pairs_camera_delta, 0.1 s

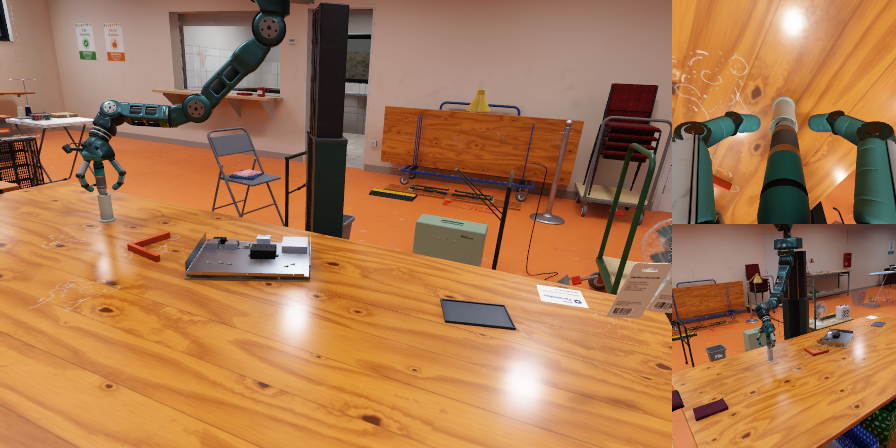R -763 -121 1362, -7 94 33, 41 -27 87, 62, tips 0 -39 146, 34 20 145, -34 20 145. Base. Camera 494, 5 -94 -34

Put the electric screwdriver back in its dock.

position x=+1 y=+4 z=+2 rotation rx=+0.2 ry=+0.2 rz=-0.5 grip=-1 thumb thumb_x=+0 thumb_y=+0 thumb_z=+1 index index_x=+0 index_y=+0 index_z=+0 middle middle_x=+0 middle_y=+0 middle_z=+0 | base forward=+0 left=+0 turn_left=+0.0
